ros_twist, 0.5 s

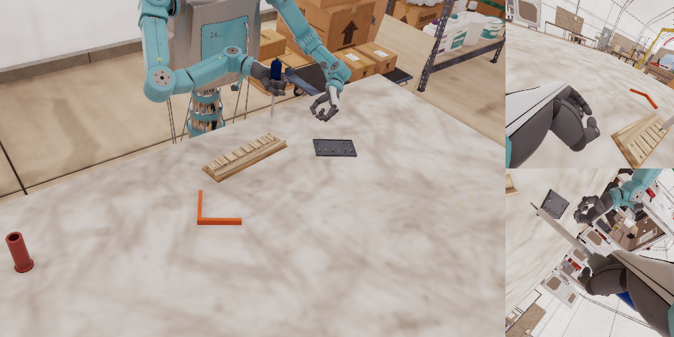R 506 -17 251, 97 -25 -6, 25 97 -3, 0, tips 37 63 103, 20 34 73, 6 33 72. L 509 145 99, -11 -85 -51, -99 9 6, 0, tips 18 -36 106, 18 -58 108, 6 -43 74. Base. Camera 1548 -922 1060, -61 47 -64, 57 82 6

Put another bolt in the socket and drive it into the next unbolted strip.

right_twist: {linear: {x: -0.029, y: -0.113, z: -0.097}, angular: {x: 0.00, y: 0.01, z: -0.13}}
right_gripper: {position: 0.000}
right_thumb: {thumb_x: 0.000, thumb_y: 0.000, thumb_z: 0.000}
right_index: {index_x: 0.000, index_y: 0.000, index_z: 0.000}
right_middle: {middle_x: 0.000, middle_y: 0.000, middle_z: 0.000}
left_twist: {linear: {x: 0.028, y: 0.014, z: -0.063}, angular: {x: 1.17, y: 0.13, z: 0.60}}
left_gripper: {position: 0.000}
left_thumb: {thumb_x: 0.000, thumb_y: 0.000, thumb_z: 0.000}
left_index: {index_x: 0.000, index_y: 0.000, index_z: 0.000}
left_middle: {middle_x: 0.000, middle_y: 0.000, middle_z: 0.000}
cmd_vel: {linear: {x: 0.000, y: 0.000}, angular: {z: 0.000}}
